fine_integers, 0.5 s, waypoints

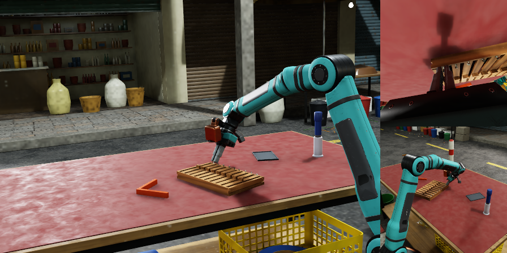R 815 145 47, -7 55 -83, -99 -13 0, 6. Base. Camera -666 1140 532, 85 -50 -19, -52 -85 -5
81490,14539,4684,-20188,17806,6083,615,0,0,0

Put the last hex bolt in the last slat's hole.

81435,14518,4452,-20192,17813,6087,1215,3,-15,-1
